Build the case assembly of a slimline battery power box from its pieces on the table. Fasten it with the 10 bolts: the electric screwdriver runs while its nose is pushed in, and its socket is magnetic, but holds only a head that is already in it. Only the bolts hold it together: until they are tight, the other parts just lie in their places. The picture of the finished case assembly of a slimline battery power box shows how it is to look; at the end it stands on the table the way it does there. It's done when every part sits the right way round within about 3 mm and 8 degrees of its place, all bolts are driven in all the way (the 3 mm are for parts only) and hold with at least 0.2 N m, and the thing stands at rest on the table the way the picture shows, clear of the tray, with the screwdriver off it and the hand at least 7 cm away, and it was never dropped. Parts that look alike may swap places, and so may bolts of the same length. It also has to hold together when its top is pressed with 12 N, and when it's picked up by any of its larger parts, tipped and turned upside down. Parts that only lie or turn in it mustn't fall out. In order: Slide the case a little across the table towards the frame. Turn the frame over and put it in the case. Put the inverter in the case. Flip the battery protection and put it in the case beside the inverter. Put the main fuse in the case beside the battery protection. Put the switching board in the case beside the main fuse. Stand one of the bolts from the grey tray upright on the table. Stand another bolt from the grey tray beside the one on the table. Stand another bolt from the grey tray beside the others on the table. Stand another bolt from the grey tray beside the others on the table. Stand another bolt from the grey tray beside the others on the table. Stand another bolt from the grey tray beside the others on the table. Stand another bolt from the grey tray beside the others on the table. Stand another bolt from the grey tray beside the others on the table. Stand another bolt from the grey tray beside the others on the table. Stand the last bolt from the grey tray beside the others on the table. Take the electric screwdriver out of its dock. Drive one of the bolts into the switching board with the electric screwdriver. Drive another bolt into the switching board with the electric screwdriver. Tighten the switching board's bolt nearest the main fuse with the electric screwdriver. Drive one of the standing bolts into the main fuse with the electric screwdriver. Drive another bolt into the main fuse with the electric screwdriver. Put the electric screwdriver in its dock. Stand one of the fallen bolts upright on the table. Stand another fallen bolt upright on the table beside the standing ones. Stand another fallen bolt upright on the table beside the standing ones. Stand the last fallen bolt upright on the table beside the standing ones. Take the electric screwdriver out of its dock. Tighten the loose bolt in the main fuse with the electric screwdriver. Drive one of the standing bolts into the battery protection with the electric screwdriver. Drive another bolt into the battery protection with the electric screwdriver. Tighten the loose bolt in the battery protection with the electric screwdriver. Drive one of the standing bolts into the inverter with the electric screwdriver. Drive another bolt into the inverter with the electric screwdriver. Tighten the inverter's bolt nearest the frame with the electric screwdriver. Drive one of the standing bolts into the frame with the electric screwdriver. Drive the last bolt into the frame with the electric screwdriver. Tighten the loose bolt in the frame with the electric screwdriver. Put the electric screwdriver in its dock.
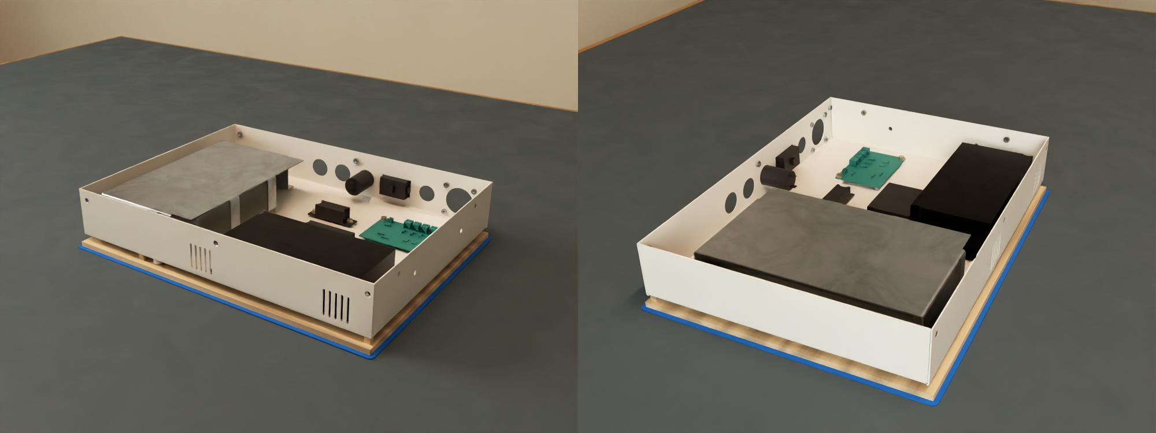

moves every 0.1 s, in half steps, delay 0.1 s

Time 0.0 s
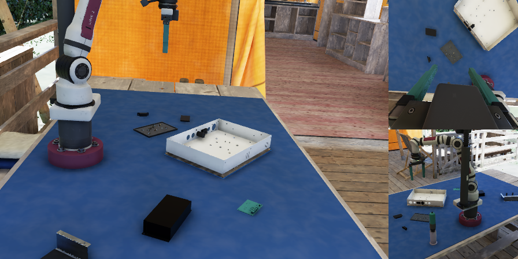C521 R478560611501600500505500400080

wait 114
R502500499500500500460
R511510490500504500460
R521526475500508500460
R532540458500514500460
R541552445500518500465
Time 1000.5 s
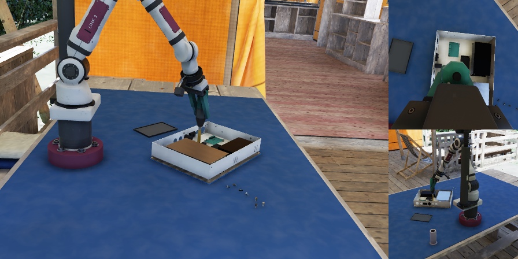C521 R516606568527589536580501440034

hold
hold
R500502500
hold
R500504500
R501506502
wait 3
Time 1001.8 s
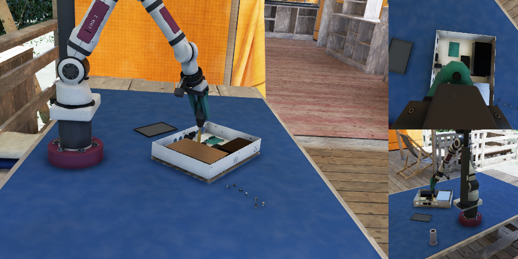C521 R516606568527589536580500440034

hold
hold
hold
hold
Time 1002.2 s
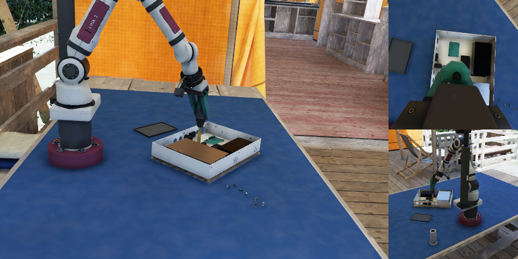C521 R516606568527589536580500440034

hold
R500502500
R500498500
R500496500
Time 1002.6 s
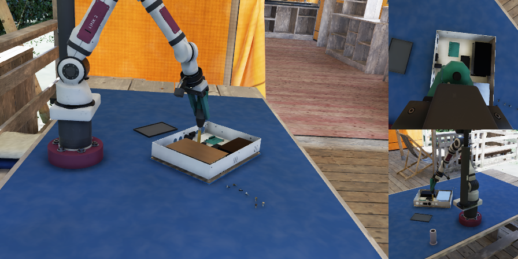C521 R516606568527589536580500440034

hold
hold
hold
hold
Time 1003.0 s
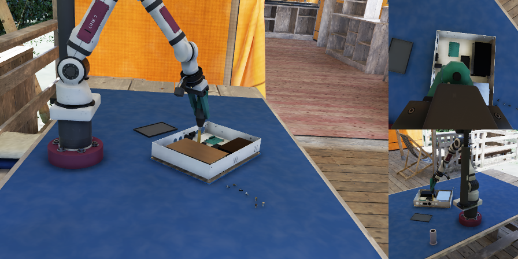C521 R516606568527589536580500440034

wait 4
R500500500
R500502500
R500504500
R500506500
hold
R500504500
hold
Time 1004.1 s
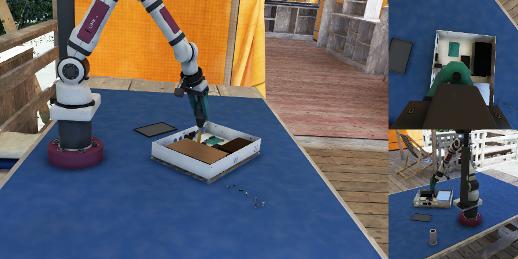C521 R516606568527589536580500440034

hold
hold
hold
hold
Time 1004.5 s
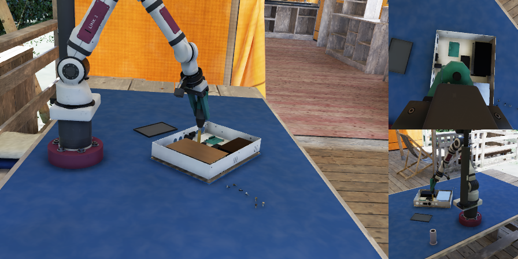C521 R516606568527589536580500440034

hold
hold
hold
hold
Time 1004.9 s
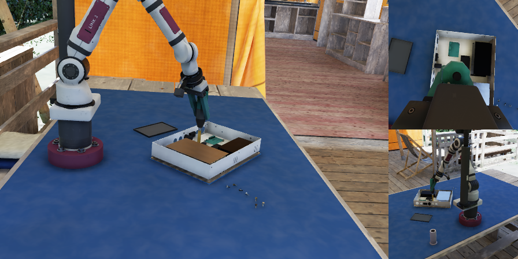C521 R516606568527589536580500440034

R498502501
R498500501
R500498500
R500496500
R500496500
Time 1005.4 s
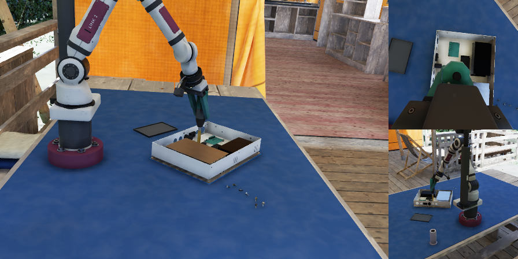C521 R516606568527589536580500440034

R500494500
R500490500
R500486500
R500486500
